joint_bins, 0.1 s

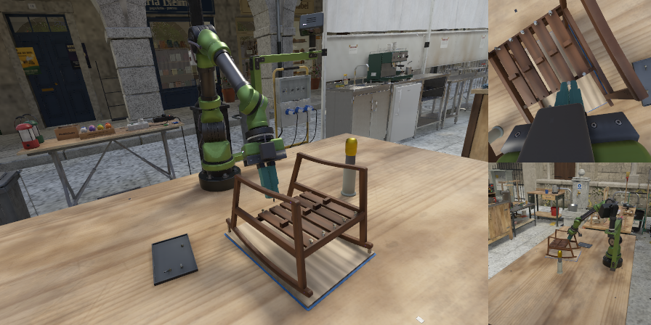R joints 26 11 26 121 -30 31 22, 425 -33 139, 42 -9 -90, -23 -97 0, 6. Camera 871 -317 416, -84 41 -35, 47 88 -9

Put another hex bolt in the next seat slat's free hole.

125 129 126 128 123 127 133 0
